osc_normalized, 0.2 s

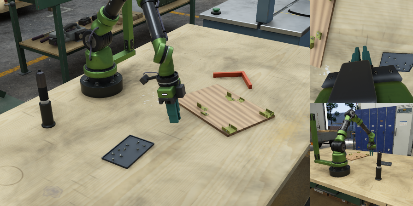R 429 -112 822, 16 5 -99, 29 -96 0, 11. Camera 1064 -1059 1503, -53 70 -48, 80 59 -2

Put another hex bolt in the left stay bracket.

[-0.102, -0.247, -0.001, 0.011, -0.027, 0.085, 0.76]
